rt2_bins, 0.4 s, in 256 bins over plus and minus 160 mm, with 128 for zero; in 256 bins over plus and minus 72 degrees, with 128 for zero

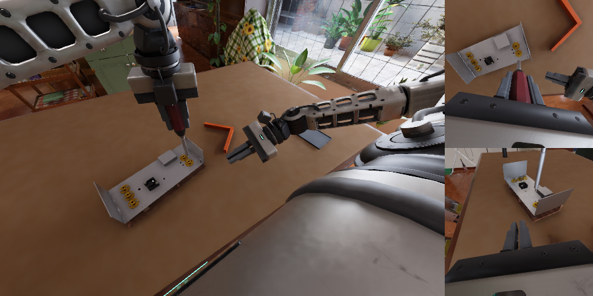R 312 -210 84, 22 86 -46, 97 -14 21, 5. L 389 -102 218, 0 0 -100, -36 -93 0, 28. Base. Head -33 50. Camera 105 -42 448, 54 -35 -77, -55 -84 0

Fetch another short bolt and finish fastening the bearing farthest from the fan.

0 133 53 125 95 114 136 237 159 125 102 128 128 128 255 128 128 128 128 128
